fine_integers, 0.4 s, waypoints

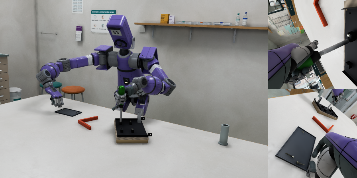R 614 -256 794, 0 0 -100, 24 97 0, 4, tips 17 33 106, 18 60 108, 6 43 74, -10 40 66. L 759 241 917, 88 34 -34, -32 94 10, 0, tips 66 -95 79, 21 -31 72, 5 -28 60, -11 -25 54. Base. Camera 2004 725 1324, -92 -31 -23, -33 94 4
61420,-25602,79410,3731,31180,-51,357,1742,3336,10611,1806,6045,10757,650,4342,7408,-989,4036,6610,75887,24116,91750,-2472,19157,3213,0,6555,-9525,7890,2094,-3074,7220,473,-2768,6024,-1063,-2527,5403,0,0,0

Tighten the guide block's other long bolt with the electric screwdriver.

61426,-25590,79369,3732,31188,-56,376,1730,3343,10631,1785,6025,10770,646,4353,7430,-987,4036,6620,75886,24117,90962,-2522,19084,3140,0,6469,-9547,7984,2109,-3141,6709,511,-3157,5875,-1139,-2890,5054,3,-5,0
